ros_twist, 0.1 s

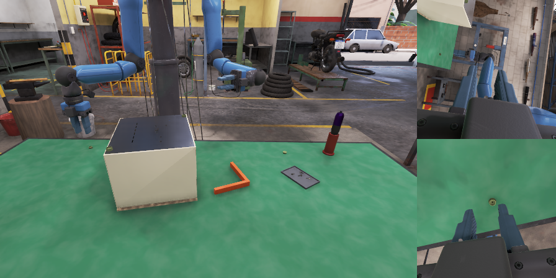R 216 -520 103, 0 1 -100, -63 -78 -1, 34. L 429 42 278, 0 -100 -1, 0 -1 100, 28. Base. Camera 1193 -514 492, -75 48 -46, 54 84 1

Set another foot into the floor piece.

right_twist: {linear: {x: -0.062, y: 0.004, z: -0.041}, angular: {x: 0.00, y: 0.00, z: 0.00}}
right_gripper: {position: 0.034}
left_twist: {linear: {x: 0.000, y: 0.000, z: 0.000}, angular: {x: 0.00, y: 0.00, z: 0.00}}
left_gripper: {position: 0.028}
cmd_vel: {linear: {x: 0.000, y: 0.000}, angular: {z: 0.00}}
